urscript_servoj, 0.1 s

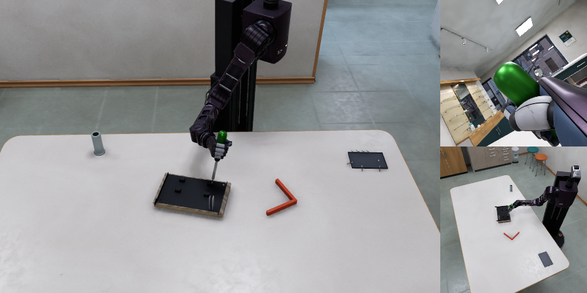R joints -24 10 78 93 126 -49 -20, 204 -547 206, 98 20 -1, 19 -91 37, 0, tips 30 55 85, 17 31 59, 5 29 59, -7 25 55, -18 25 53. Torso joints 686. Base. Camera 819 -1646 1328, -39 64 -66, 85 53 1
servoj([-0.4236, 0.1680, 1.3569, 1.6294, 2.2040, -0.8627, -0.3439])
rq_move(255)
set_thumb([0.030, 0.055, 0.085])
set_index([0.017, 0.031, 0.059])
set_middle([0.005, 0.029, 0.059])
set_ring([-0.007, 0.025, 0.055])
set_little([-0.018, 0.025, 0.053])
set_torso([0.686])
set_base([0.000, 0.000, 0.0000])

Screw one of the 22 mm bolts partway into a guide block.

servoj([-0.4521, 0.2081, 1.3455, 1.6064, 2.2073, -0.8131, -0.2287])
set_thumb([0.028, 0.061, 0.081])
set_index([0.018, 0.039, 0.044])
set_middle([0.005, 0.038, 0.047])
set_ring([-0.009, 0.036, 0.046])
set_little([-0.018, 0.034, 0.039])
set_base([0.000, 0.000, 0.0006])
